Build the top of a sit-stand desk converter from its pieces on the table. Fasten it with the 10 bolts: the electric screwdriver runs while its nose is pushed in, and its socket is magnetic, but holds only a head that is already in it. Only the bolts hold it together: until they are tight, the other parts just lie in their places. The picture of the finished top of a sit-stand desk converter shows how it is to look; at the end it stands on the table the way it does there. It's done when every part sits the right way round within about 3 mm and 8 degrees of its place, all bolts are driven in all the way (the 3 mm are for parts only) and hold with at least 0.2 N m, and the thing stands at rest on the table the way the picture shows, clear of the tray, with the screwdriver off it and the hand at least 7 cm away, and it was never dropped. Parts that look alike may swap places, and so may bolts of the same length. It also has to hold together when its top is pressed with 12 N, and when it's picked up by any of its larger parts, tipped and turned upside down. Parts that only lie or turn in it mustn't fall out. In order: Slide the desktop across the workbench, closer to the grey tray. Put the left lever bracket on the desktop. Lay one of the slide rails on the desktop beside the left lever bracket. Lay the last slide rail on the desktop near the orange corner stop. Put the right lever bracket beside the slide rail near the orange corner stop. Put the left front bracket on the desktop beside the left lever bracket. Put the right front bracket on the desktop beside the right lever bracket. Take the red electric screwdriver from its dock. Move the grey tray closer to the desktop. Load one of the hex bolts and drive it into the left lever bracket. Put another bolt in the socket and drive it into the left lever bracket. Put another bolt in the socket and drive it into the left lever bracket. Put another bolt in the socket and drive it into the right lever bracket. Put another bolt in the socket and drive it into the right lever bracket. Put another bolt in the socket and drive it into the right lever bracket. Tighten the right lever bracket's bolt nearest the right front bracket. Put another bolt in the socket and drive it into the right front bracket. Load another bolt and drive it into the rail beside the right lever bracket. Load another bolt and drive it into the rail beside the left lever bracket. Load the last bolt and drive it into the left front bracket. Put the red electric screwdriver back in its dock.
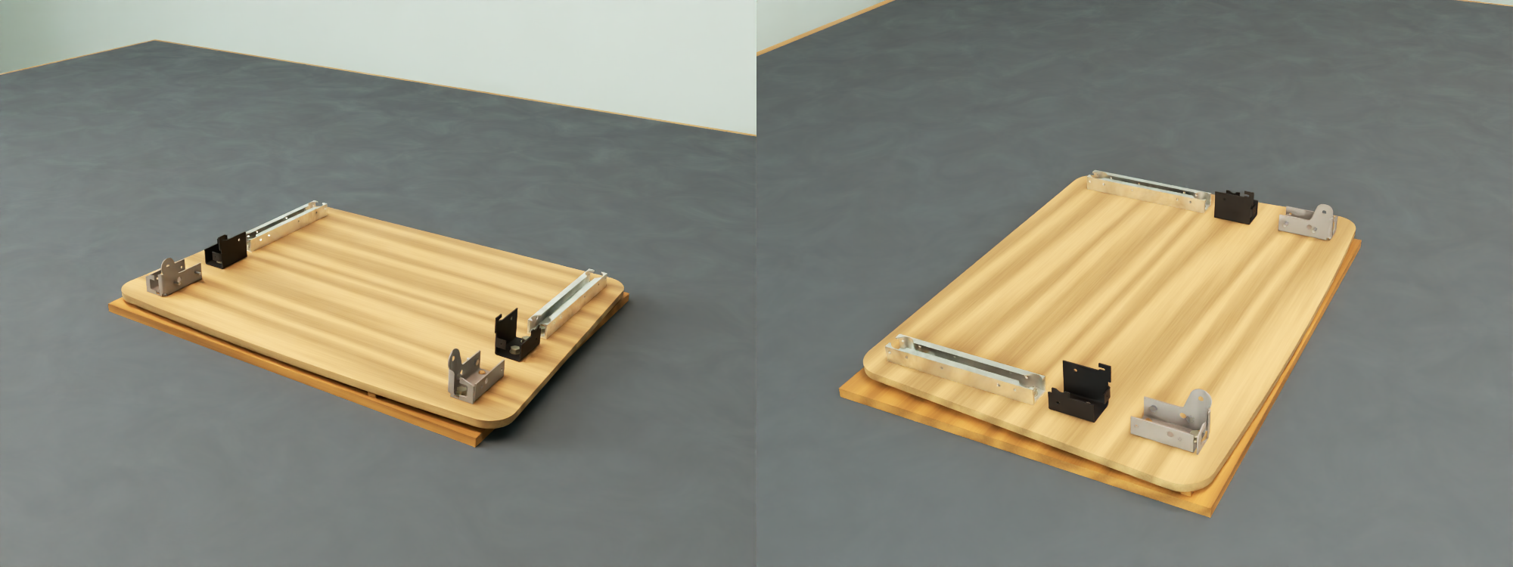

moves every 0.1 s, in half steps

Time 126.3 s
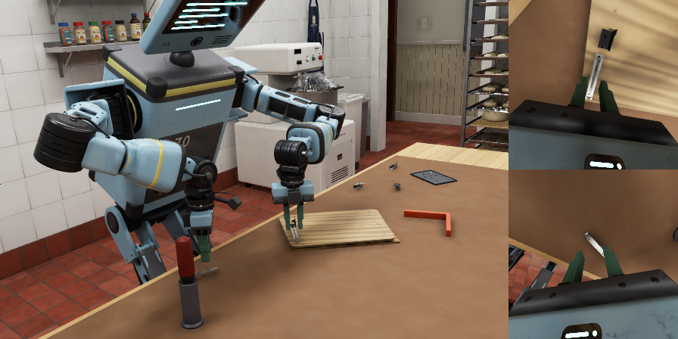C517 R463632521500600501502501400035e405545481 L521634563500600500600500504023e557574631

R508514503500426500500
R505520502500440500500
R504524500500460500500
R503524501500478500500e514506503
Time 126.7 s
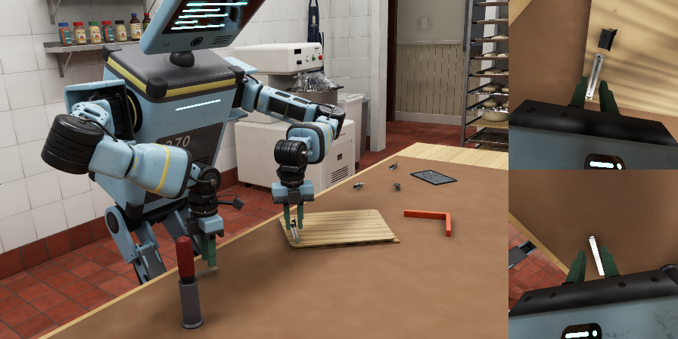C517 R465637522499600501547501412028e409547481 L521634563500600500600500504023e557574631

R503518501
R502512499499498498503
R500508500500500500500
hold
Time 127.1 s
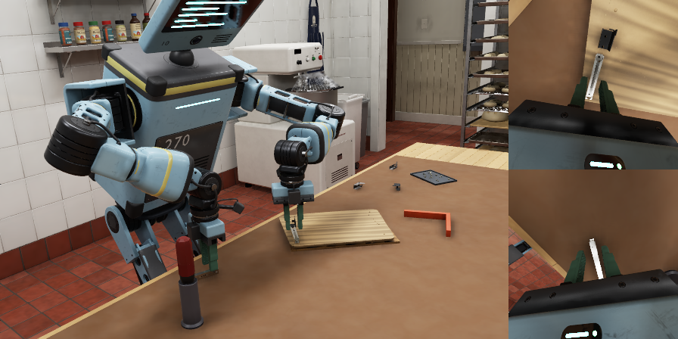C517 R465639522500600501549501413031e410547481 L521634563500600500600500504023e557574631

R500500500500500500494
hold
hold
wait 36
R502504499
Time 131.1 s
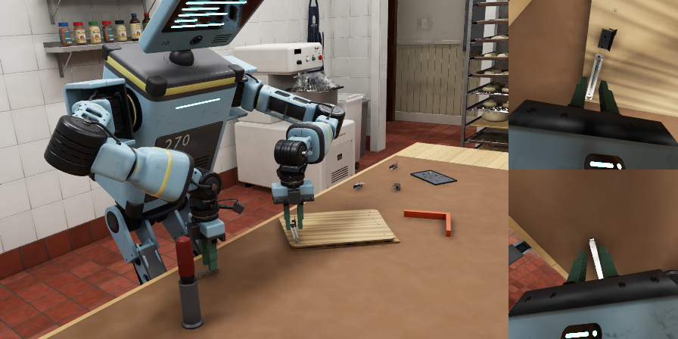C517 R465639522500600501549501413025e410547481 L521634563500600500600500504023e557574631

R502508499
R502514499
R500518500
R500518500
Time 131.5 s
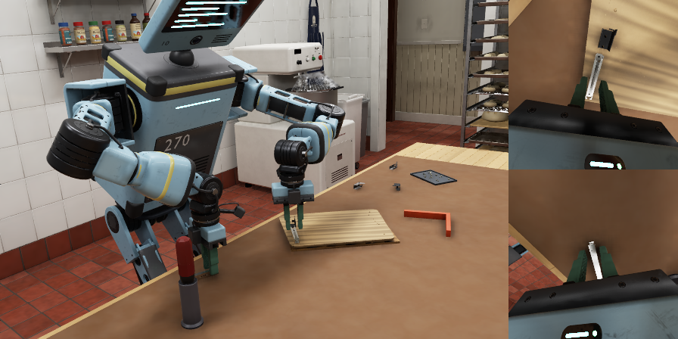C517 R465642522500600501549501413025e411549482 L521634563500600500600500504023e557574631

R500514500
R499508498
R500504500
R500502500
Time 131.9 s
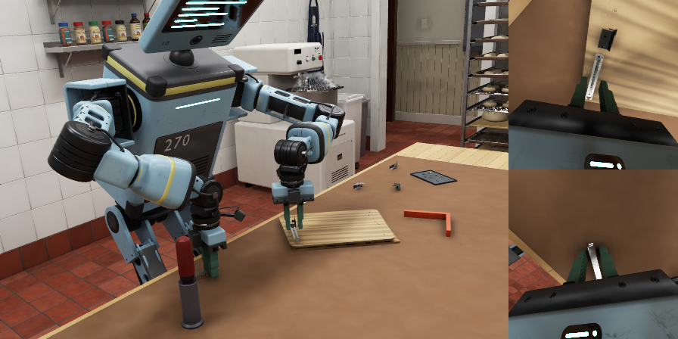C517 R465644522500600501549501413025e411551482 L521634563500600500600500504023e557574631

hold
R500500500500502500475
hold
hold
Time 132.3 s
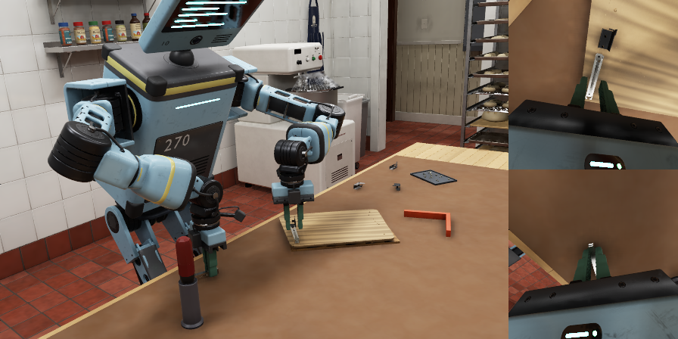C517 R466644522500600501549501413010e411551482 L521634563500600500600500504023e557574631

hold
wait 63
R500498500 L500496500
R500492500 L500488500500502500500
R500484500 L496476495496506495500
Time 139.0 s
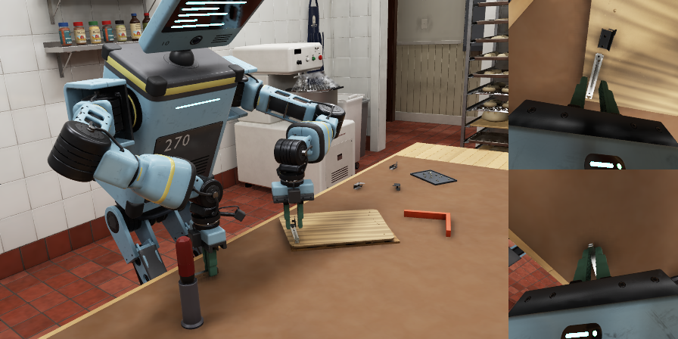C517 R466643522500600501549501413010e411550482 L521633563500600500600500503023e557573631

R500476500 L489462487489510489500
R502464499 L480452476483518483500
R505456502501498502500e499470498 L469444465475526475500
R514450503503496503500 L461440459472532466500
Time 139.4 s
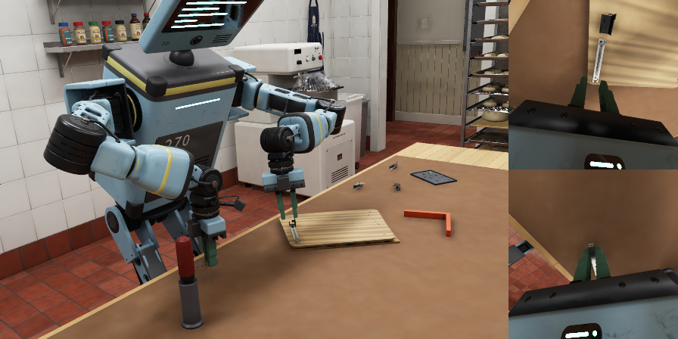C517 R466636522499600501549501413010e410546481 L517623558512598486599486490023e557569627

R527446504506496504500 L457438456472534460500e485458444
R540444504508496505500 L457436456473534457500
R547446505509494507500 L456438457475534456504
R553444505509494507500 L456440457476532454500
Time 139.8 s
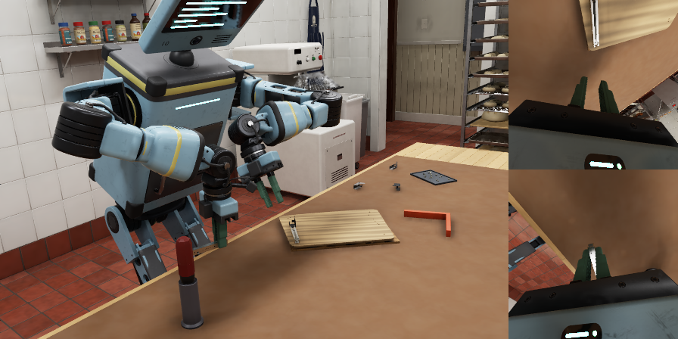C517 R474624523495600506552508415010e415540483 L507609549535585460583452473027e552559613

R555442504511492506500 L456436457477528451500
R555442504511492506500 L456434457478526448497
R555444504511494506500e547478516 L454432458480524448500e433432427
R557444504512494508500 L458436458482520449500e424408431
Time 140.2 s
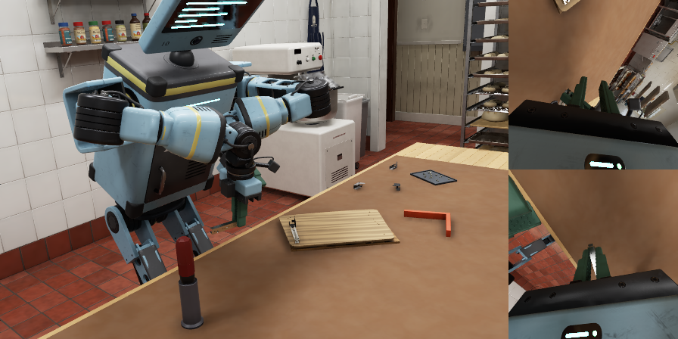C517 R486611524489598514556518419010e424535486 L497595539553558438552420469024e540547597

R555444504511492506500 L467444459486516452500e421408445
R555444504511492506500 L480460460489512461500
R555442503511494506500 L498478462493508475500
R548452503511494506500 L512498465497504486504
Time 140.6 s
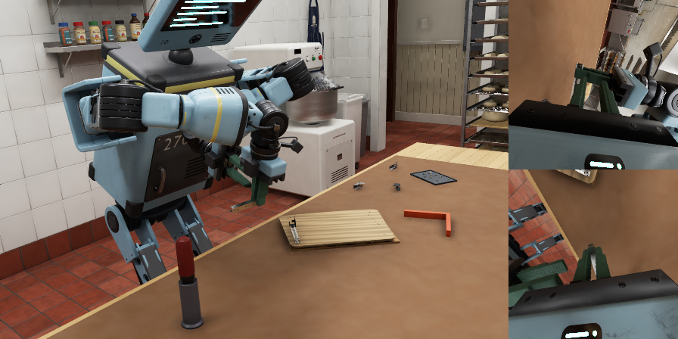C517 R499598525483596523559528424010e435532491 L493586530560536429523407473024e527534588

R542456503508494503500 L520504469e500494500
R529470504505496502500 L519510476500500500497
R519480504503498503500 L513508484
R511488500 L507502491
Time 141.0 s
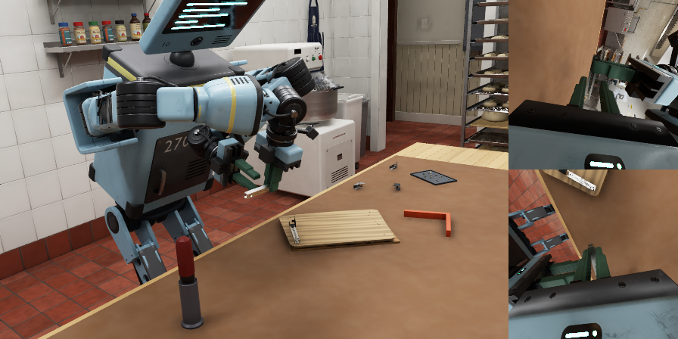C517 R505591526480594526561533428010e442532494 L497587525561534428521406473025e527534588

R504498500
hold
hold
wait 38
L501502497
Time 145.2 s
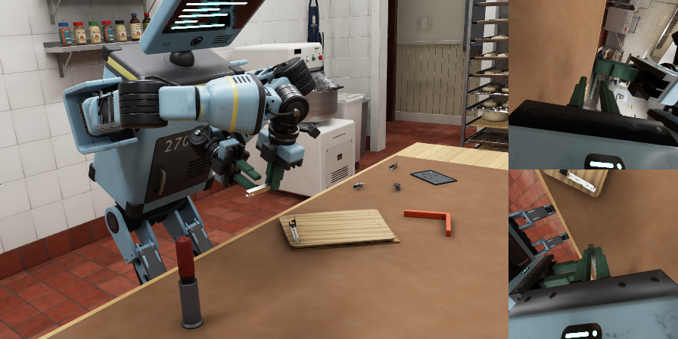C517 R506590526479594526560534428010e442532495 L497588524561534428521406473025e528534589

L504502494
L506504493500502500500
L510504492
L511504489
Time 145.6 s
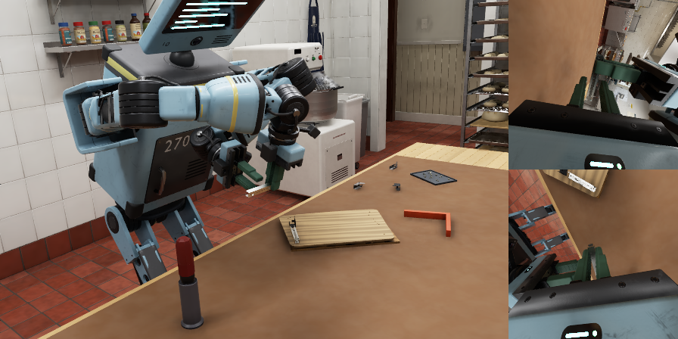C517 R506590526479594526560534428010e442532495 L499588523560534428521406473025e528534589

L511504489
L509504490
L505504492
L502502495
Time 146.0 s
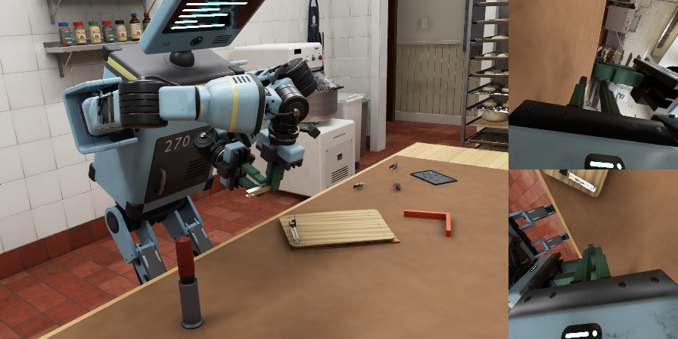C517 R506590526479594526560534428010e442532495 L501589521560534428521406473025e529535589

hold
L499500498
L500500500500500500475
hold
L500500500
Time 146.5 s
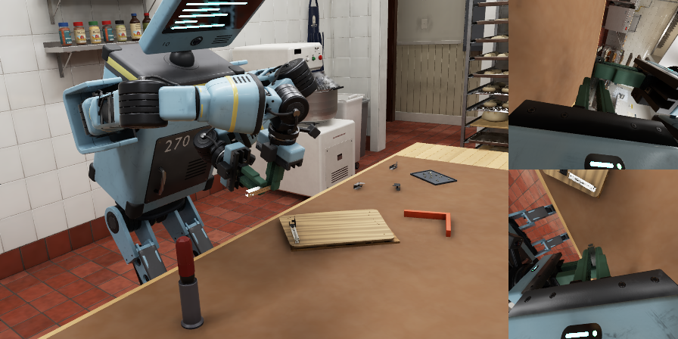C517 R506590526479594527560534428010e442532495 L501589520560534428521406473013e529535589

hold
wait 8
R500500500502500499514
R500500500502500499508
hold
